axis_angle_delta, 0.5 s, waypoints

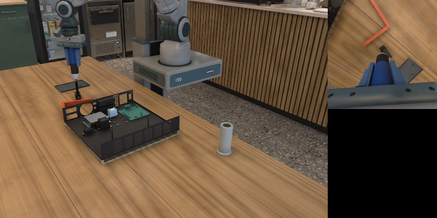R -72 -449 932, 0 -1 -100, -73 -68 1, 32. Base. Camera 1146 -868 1304, -72 54 -43, 59 80 0

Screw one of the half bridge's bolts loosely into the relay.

position: 0.1 0.2 -0.1; rotation: -0.07 -0.04 1.00 0.1; gripper: 0.0
base: 0.0 0.0 0.0
